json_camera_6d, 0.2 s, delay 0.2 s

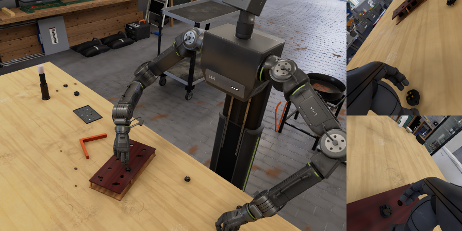R -202 185 1347, -7 84 54, 8 55 -83, 42, tips 13 12 105, 20 67 105, 6 66 105, -8 34 55, -18 33 50. L 203 421 1187, -9 82 57, 99 11 1, 42, tips 13 -12 104, 20 -67 105, 6 -67 105, -8 -34 55, -18 -33 50. Base. Camera 1787, 8 -82 -57
{"right": {"position": [-0.202, 0.185, 1.347], "rotation": [0.994, 0.018, 0.109, 0.082, 0.548, -0.832], "gripper": 0.042, "thumb": [0.013, 0.012, 0.105], "index": [0.020, 0.067, 0.105], "middle": [0.006, 0.066, 0.105], "ring": [-0.008, 0.034, 0.055], "little": [-0.018, 0.033, 0.050]}, "left": {"position": [0.203, 0.421, 1.187], "rotation": [0.058, -0.567, 0.822, 0.994, 0.109, 0.005], "gripper": 0.042, "thumb": [0.013, -0.012, 0.104], "index": [0.020, -0.067, 0.105], "middle": [0.006, -0.067, 0.105], "ring": [-0.008, -0.034, 0.055], "little": [-0.018, -0.033, 0.050]}, "base": [0.000, 0.000, 0.000]}

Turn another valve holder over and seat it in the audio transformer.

{"right": {"position": [-0.202, 0.185, 1.347], "rotation": [0.994, 0.018, 0.109, 0.082, 0.548, -0.832], "gripper": 0.042, "thumb": [0.013, 0.012, 0.105], "index": [0.020, 0.067, 0.105], "middle": [0.005, 0.066, 0.105], "ring": [-0.008, 0.034, 0.055], "little": [-0.017, 0.033, 0.049]}, "left": {"position": [0.201, 0.428, 1.193], "rotation": [0.059, -0.567, 0.821, 0.994, 0.110, 0.005], "gripper": 0.042, "thumb": [0.013, -0.012, 0.104], "index": [0.020, -0.067, 0.105], "middle": [0.006, -0.066, 0.105], "ring": [-0.008, -0.034, 0.055], "little": [-0.018, -0.033, 0.050]}, "base": [0.000, 0.000, 0.000]}
